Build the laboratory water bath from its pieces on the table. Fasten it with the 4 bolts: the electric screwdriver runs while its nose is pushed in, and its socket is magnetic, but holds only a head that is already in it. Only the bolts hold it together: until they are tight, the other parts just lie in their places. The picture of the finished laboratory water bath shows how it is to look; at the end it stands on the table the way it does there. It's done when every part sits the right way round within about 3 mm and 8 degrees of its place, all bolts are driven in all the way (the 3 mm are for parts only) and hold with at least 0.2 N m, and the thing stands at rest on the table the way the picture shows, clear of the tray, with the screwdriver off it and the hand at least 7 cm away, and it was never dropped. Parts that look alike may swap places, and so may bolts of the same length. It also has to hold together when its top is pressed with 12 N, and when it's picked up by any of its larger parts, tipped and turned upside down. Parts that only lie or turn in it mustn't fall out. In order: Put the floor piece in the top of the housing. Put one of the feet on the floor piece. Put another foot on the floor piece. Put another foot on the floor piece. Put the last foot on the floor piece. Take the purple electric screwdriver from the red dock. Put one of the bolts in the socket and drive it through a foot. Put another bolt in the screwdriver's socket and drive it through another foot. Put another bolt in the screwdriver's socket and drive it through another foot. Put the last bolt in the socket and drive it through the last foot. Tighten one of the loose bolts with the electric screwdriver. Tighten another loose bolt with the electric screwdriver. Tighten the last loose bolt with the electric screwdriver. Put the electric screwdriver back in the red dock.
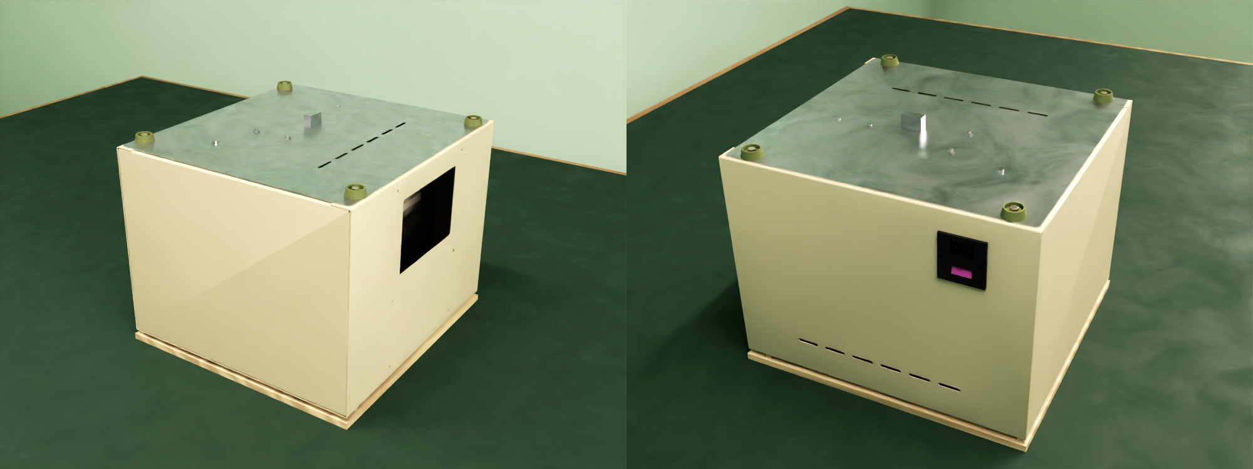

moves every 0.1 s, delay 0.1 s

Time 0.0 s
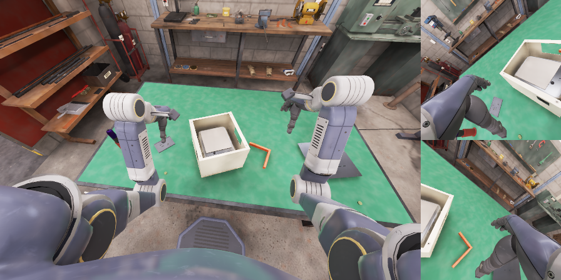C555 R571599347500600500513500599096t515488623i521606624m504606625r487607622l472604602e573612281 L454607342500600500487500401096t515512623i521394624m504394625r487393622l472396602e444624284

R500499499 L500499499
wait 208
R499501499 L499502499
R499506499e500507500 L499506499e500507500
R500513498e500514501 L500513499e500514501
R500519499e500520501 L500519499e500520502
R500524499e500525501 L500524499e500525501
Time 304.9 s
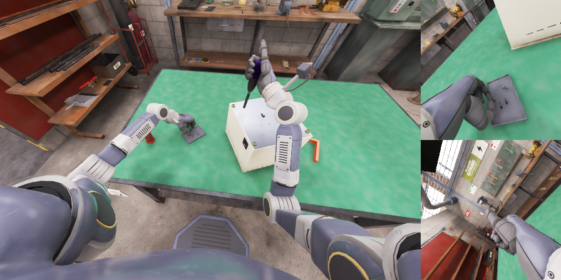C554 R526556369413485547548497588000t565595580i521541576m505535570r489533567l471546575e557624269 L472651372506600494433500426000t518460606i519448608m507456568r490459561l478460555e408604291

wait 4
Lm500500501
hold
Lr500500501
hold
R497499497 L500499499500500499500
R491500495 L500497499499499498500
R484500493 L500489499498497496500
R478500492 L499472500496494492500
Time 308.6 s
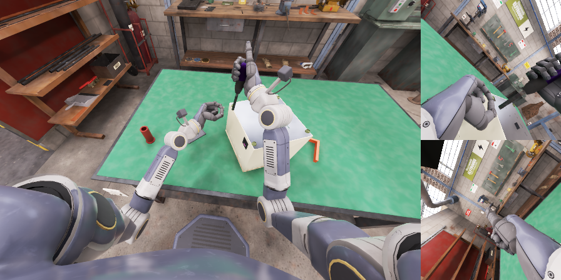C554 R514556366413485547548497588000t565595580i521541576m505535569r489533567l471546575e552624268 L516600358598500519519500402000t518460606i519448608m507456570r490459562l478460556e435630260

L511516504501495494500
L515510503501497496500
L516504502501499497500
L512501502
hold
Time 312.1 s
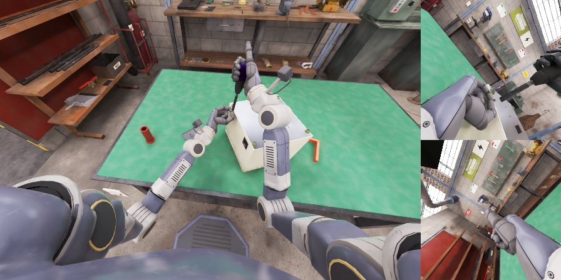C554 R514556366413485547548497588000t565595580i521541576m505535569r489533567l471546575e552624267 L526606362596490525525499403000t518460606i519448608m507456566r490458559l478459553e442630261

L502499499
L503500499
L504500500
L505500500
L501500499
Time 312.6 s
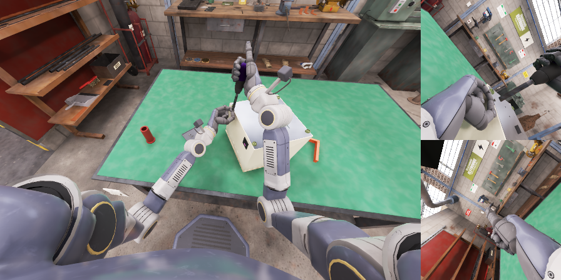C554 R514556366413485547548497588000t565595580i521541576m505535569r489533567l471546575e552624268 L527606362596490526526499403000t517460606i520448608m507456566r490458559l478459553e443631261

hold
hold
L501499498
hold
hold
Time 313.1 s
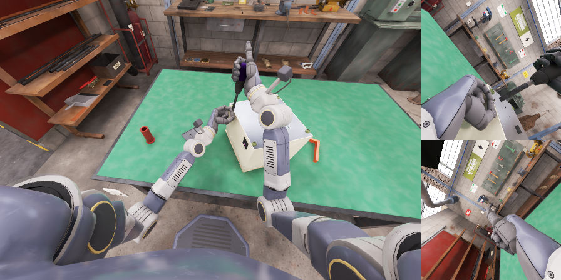C554 R514556366413485547548497588000t565595580i521541576m505535569r489533567l471546575e552624267 L527606362596490526526499403000t517460606i519448608m507456566r489458559l478459553e442630261

Lt501498499i500504497
hold
L502499499i501504497
hold
L502499498
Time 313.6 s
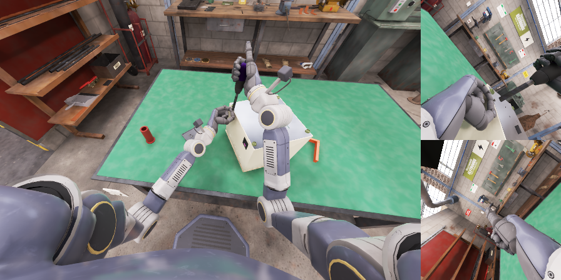C554 R514556366413485547548497588000t565595580i521541576m505535569r489533567l471546575e552624267 L527606362596490526526499403000t517460606i519449608m507456566r489458559l478459553e443630261

hold
hold
hold
hold
hold
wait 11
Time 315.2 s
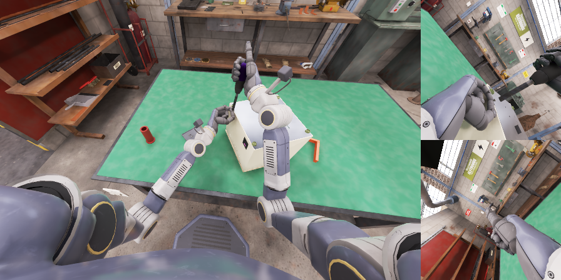C554 R514556366413485547548497588000t565595580i521541576m505535569r489533567l471546575e552624267 L527606362596490526526499403000t517460606i519448608m507456566r490458559l478459553e443631261

hold
hold
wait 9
R501499500
R501500502
R501501503
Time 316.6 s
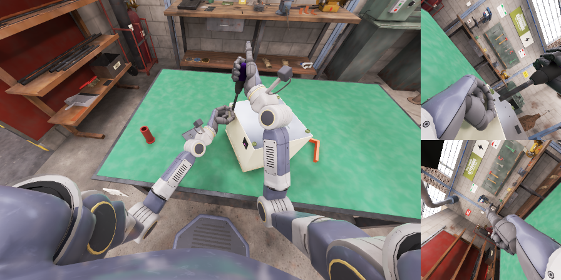C554 R514556366413485547548497588000t565595580i521541576m505535569r489533567l471546575e552624267 L527606362596490526526499403000t517460606i519448608m507456566r489458559l478459553e443631261

R501502502
hold
R501501499
R501500499
hold
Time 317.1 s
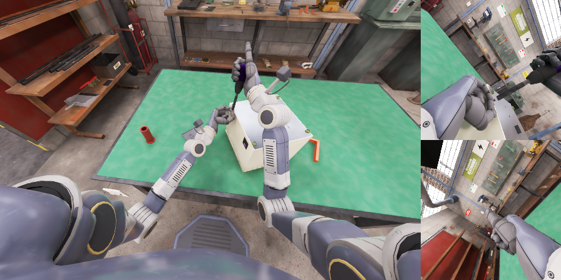C554 R514557368413485547548497588000t565595580i521541576m505535569r489533567l471546575e552624268 L527606362596490526526499403000t517460606i519448608m507456566r489458559l478459553e443631261

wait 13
Lt501497500
hold
hold
hold
hold
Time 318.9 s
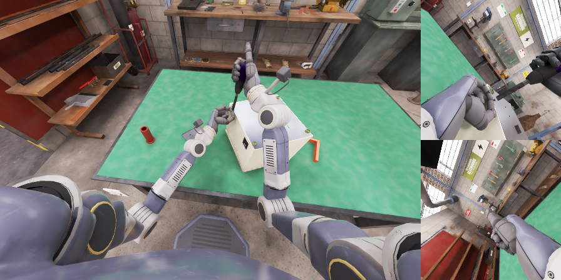C554 R514557368413485547548497588000t565595580i521541576m505535569r489533567l471546575e552624268 L527606362596490526526499403000t517460606i519448608m507456566r489458559l478459553e443631261

hold
hold
hold
hold
hold
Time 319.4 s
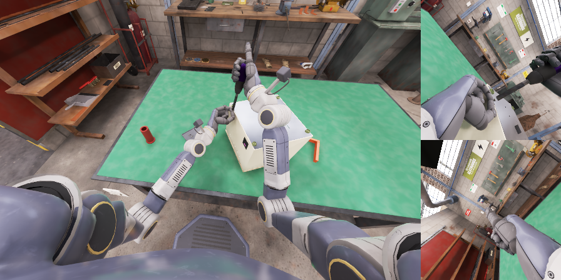C554 R514557368413485547548497588000t565595580i521541576m505535569r489533567l471546575e552624268 L527606362596490526526499403000t518460606i519448607m507456566r489458559l478459553e443631261

hold
Lt500497498i500503499
R501501499
R502502500
R501502500 L502500499
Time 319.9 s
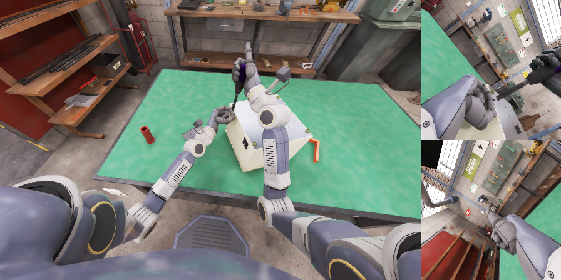C554 R514558368413485547548497588000t565595580i521541576m505535569r489533567l471546575e552624267 L527606362596490526526499403000t517460606i519449607m507456566r490458559l478459553e443631261

R501501499
R500501498 Lt501497499
hold
R501500499
R501500499
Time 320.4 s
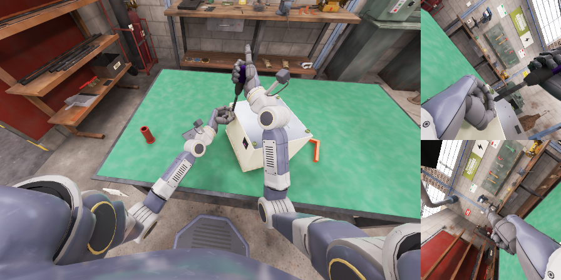C554 R514559368413485547548497588000t565595580i521541576m505535569r489533567l471546575e553625267 L527606362596490526526499403000t518460606i519450607m507456566r489458559l478459553e443631261

R501501499
hold
R501501499 Li500502499
hold
R500501499
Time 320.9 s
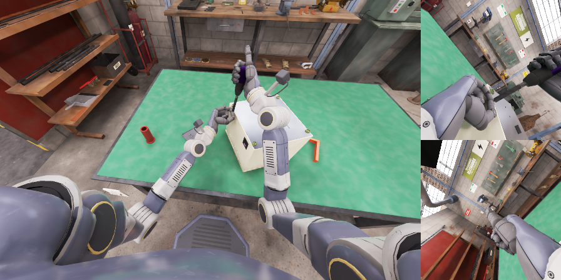C554 R515560368413485547548497588000t566595580i521541575m505535569r489533567l471546575e553625266 L527606362596490526526499403000t518460606i519450607m507456566r489458559l478459553e443631261

hold
hold
R500501499
hold
R501501499
R501502499
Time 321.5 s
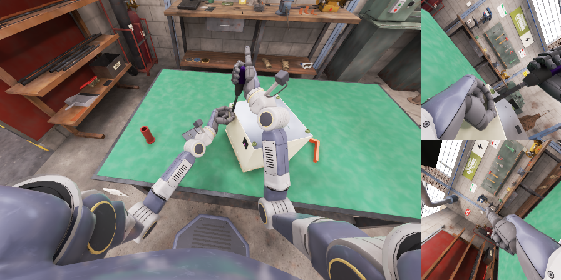C554 R514560368413485547548496588000t566595580i521541575m505535569r489533567l471545575e553625266 L527606362596490526526499403000t517460606i519449607m507456566r489458559l478459553e443630261

hold
hold
R501499499500500500500 L501499499500500500500
hold
hold
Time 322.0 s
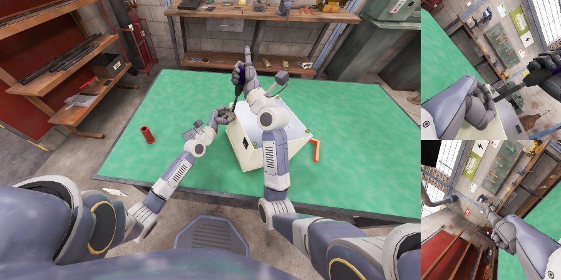C554 R514560368413486547548497588000t566595580i521541575m505535569r489533567l471545575e553625266 L527606362596490526526499403000t517460606i519449607m507456566r490458559l478459553e443631261

L501499499
hold
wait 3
R500500499
R500501499
R500502499
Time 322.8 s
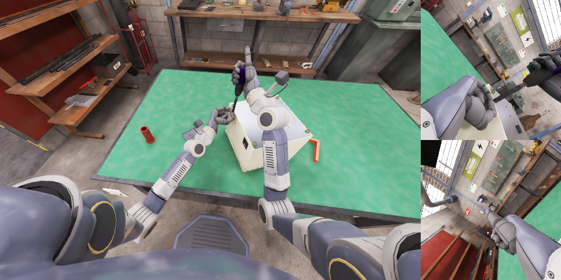C554 R514560368413485547548497588000t566595580i521541575m505535569r489533567l471545575e553625266 L527606362596490526526499403000t518460606i519449607m507456566r490458559l478459553e443631261

hold
R501501499
R502501499
R501501500
R500501501
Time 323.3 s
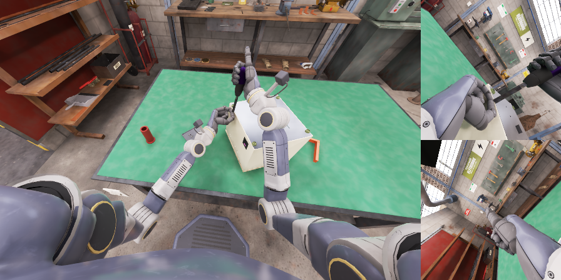C554 R515561368413486547548497588000t566595580i521541575m505535569r489533567l471545575e553625266 L527606362596490526526499403000t518460606i519449607m507456566r489458559l478459553e443631261

R499501502
Rr499501496
R502500500
R503500498
R503501498
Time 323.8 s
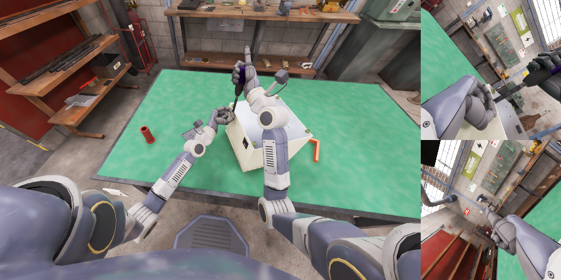C554 R515561369413486547548497588000t566595580i521541575m505535569r489533567l471545575e553625267 L527606362596490526526499403000t518460606i519449607m507456566r489458559l478459553e443631261

R502501498
R501501500
R499501502
R499501502
R499501501m500501496
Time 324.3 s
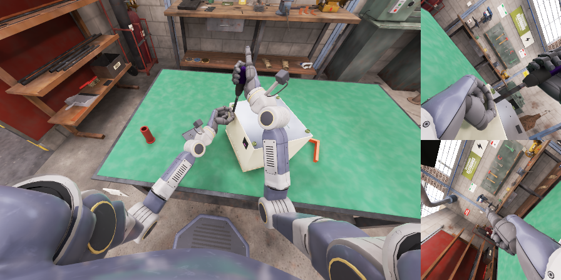C554 R515561369413486547548497587000t566595580i521541575m505535569r489533567l471545575e553625267 L527606362596490526526499403000t518460606i519449607m507456566r490458559l478459553e443631261

R501501499
R502501497i500499497
R503501497m500501495r500501496
hold
hold
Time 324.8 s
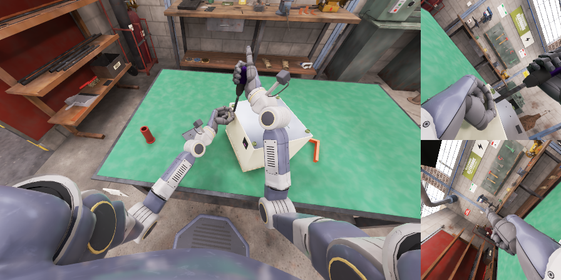C554 R516560369413486547548496588000t566595580i521540575m505534569r489532567l471545575e553625267 L527606362596490526526499403000t518460606i519449607m507456566r489458559l478459553e443631261

R499501500500500501500
hold
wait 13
R500501498
R500502499500504501500
R501502503499512500500i501500497
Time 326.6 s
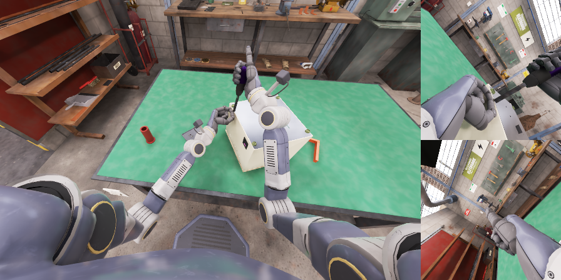C554 R516560369413486547548496587000t566595580i521540575m505534569r489532567l471545575e553625267 L527606362596490526526499403000t518460606i519449607m507456566r489458559l478459553e443631261

R501502506498517500500
R503502506498519500500
R504502506499520500500
R506502505499520500500
R506502505498520500500
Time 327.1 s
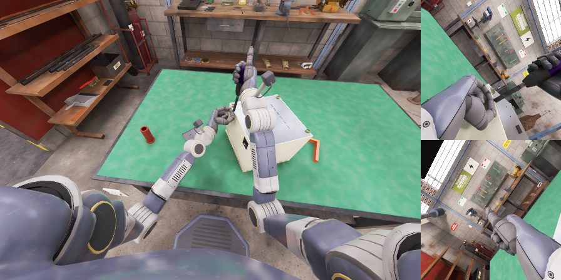C554 R518561373430488571571497570000t566595580i522540575m505534568r489532566l471545575e543625265 L527606362596490526526499403000t518460606i519449607m507456566r490458559l478459553e443631261

R507502506498520501500
R507502505499520501500
R507502504499520500500
R507501504499520500500
R508502504499520500500
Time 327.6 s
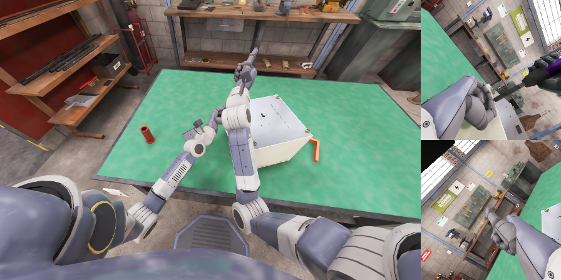C554 R522562377460492591591497540000t566595580i522540575m505534568r489532566l471545575e530622265 L527606362596490526526499403000t518460606i519449607m507456566r489458559l478459553e443631261

R505502501500511500500r500501496
R499501498501496501500
R495500496502485502500
R494500495502481502500
R494500494502481502500
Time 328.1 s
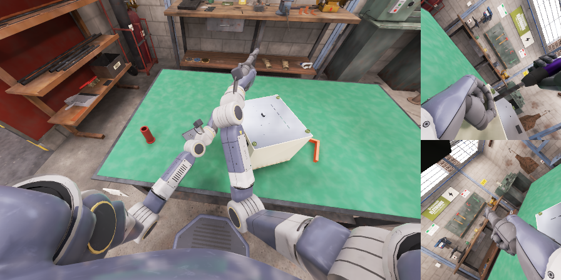C554 R523562378465492593594497535000t566595580i522540575m505534568r489532566l471545575e528621266 L527606362596490526526499403000t518460606i519449607m507456566r489458559l478459553e443631261

R494499493502481502500
R495499493502481502500
R495499492502481502500i500500497
R495499492502481502500m500501495
R496499492502480502500
